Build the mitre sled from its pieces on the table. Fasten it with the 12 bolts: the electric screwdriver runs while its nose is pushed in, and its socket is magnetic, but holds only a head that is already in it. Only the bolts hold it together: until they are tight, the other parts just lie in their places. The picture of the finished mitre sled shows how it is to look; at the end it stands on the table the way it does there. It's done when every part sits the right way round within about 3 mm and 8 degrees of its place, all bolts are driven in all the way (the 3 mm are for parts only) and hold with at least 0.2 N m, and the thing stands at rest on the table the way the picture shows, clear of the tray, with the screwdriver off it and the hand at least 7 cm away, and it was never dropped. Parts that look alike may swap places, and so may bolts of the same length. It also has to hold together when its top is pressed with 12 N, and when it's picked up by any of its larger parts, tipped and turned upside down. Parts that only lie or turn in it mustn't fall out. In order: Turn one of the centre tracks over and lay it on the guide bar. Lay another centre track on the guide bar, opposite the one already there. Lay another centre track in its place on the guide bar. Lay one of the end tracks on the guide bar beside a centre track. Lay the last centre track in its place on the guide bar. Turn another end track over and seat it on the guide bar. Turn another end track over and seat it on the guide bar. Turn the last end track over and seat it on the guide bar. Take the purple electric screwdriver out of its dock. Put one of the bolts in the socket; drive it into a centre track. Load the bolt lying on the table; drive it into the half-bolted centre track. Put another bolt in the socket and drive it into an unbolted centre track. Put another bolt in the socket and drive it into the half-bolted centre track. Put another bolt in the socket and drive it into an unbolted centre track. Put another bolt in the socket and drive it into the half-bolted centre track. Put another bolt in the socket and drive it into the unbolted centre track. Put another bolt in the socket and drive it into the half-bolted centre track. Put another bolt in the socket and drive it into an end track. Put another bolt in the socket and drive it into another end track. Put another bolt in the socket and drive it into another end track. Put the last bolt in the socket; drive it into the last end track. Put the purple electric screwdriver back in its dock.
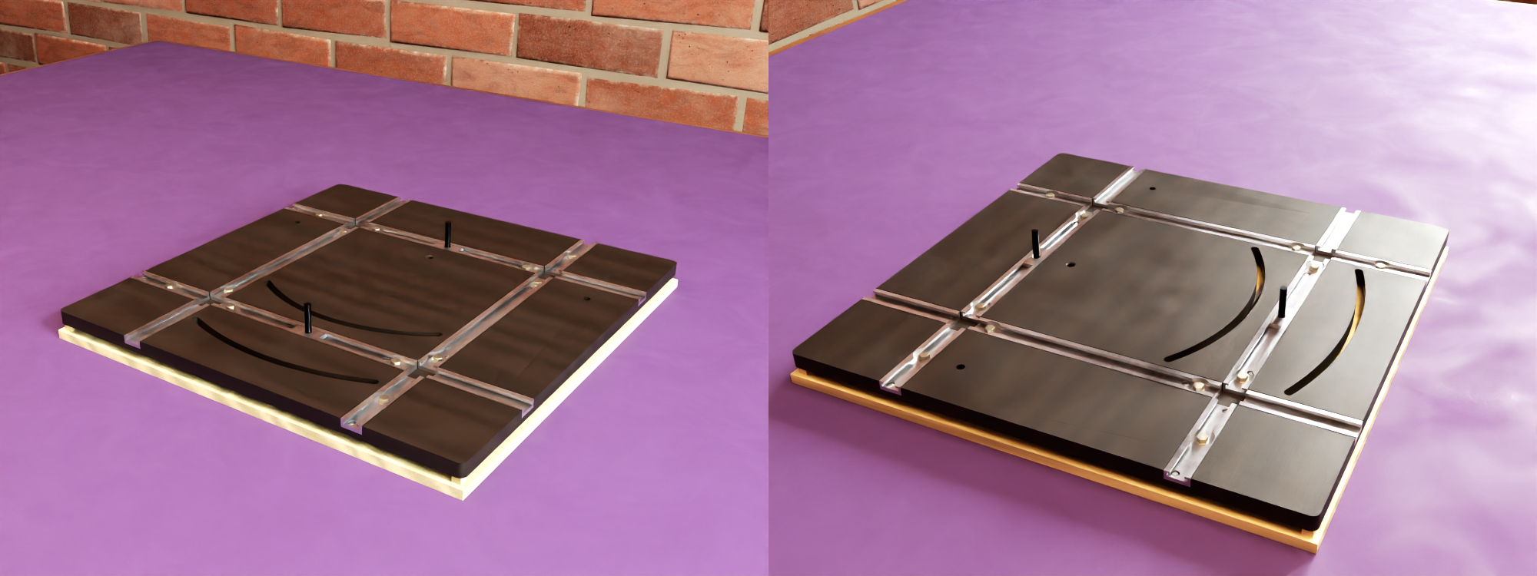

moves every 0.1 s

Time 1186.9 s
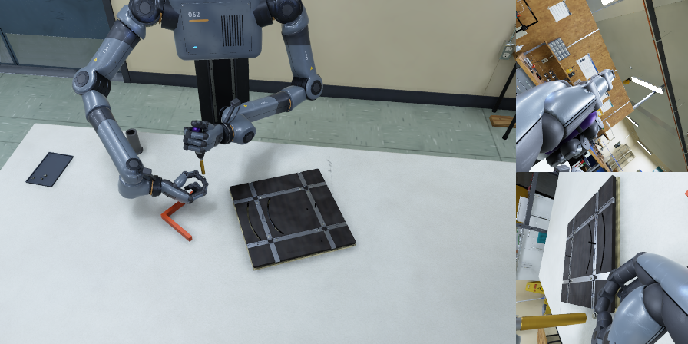C545 R461744481578493563555557439000t517540607i524550609m506544568r487541560e372697539 L446695483404473499493522597000t569406579i525454584m506465571r487463571e546725575

hold
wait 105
L500500500
L500501499499500500500
L501503499
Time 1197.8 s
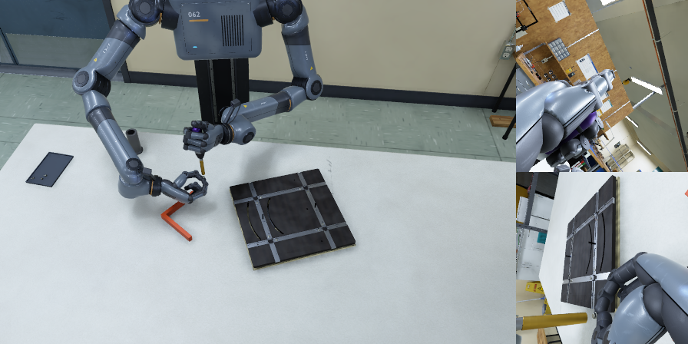C545 R461744481578493563555557439000t517540607i524550609m506544568r487541560e372697539 L446696482404473499493522597000t569406579i525454584m506465571r487463571e546725574

L501503500500500501500
L501503500
L501502500
hold
